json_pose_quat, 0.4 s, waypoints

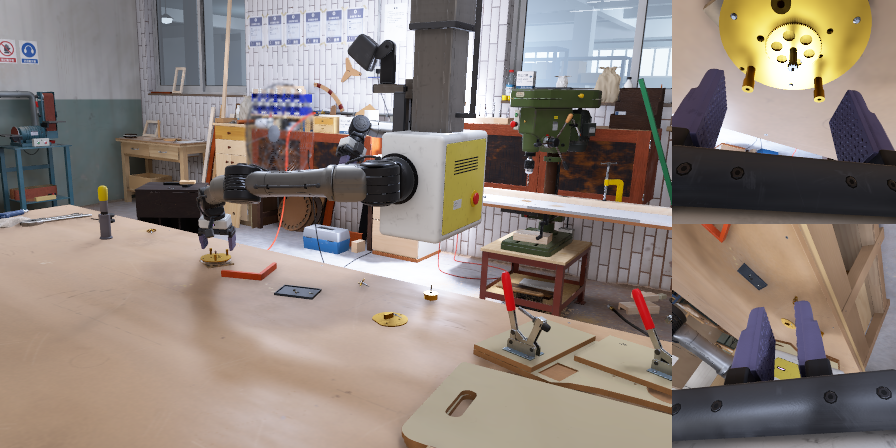R 469 -254 291, -8 59 -80, -34 -77 -54, 20. L 699 152 58, 11 -23 -97, 90 43 0, 86. Base. Camera -701 1469 557, 56 -80 -22, -82 -58 1
{"right": {"position": [0.469, -0.254, 0.291], "rotation": [0.303, -0.937, 0.152, 0.091], "gripper": 0.020}, "left": {"position": [0.699, 0.152, 0.058], "rotation": [0.110, 0.531, 0.837, -0.068], "gripper": 0.086}, "base": [0.000, 0.000, 0.000]}

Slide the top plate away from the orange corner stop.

{"right": {"position": [0.469, -0.253, 0.291]}, "left": {"position": [0.700, 0.152, 0.044], "rotation": [0.111, 0.530, 0.838, -0.068]}}
